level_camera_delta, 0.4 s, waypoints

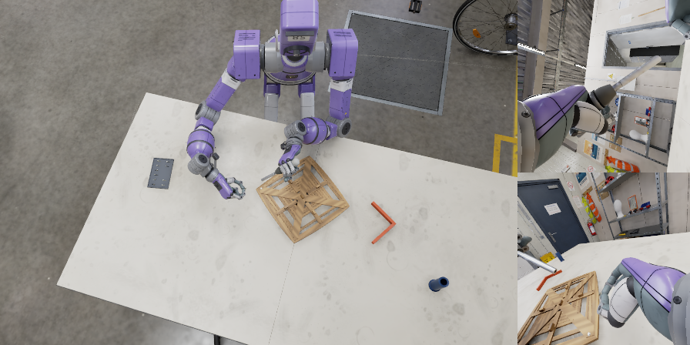R -111 1578 612, 81 57 13, 16 0 -99, 0, tips 18 40 106, 19 53 107, 6 45 63, -10 43 56. L 83 1426 585, 32 28 -91, 63 66 42, 0, tips 35 -63 103, 20 -36 69, 5 -35 68, -9 -32 63. Base. Camera 1689, -3 92 40, 100 3 0

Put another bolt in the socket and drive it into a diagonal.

R500500501500500500500t501504498i500498498m500499501r500499501 L480505495489511497500t499499500i501490489m500491493r499492490 B500500500
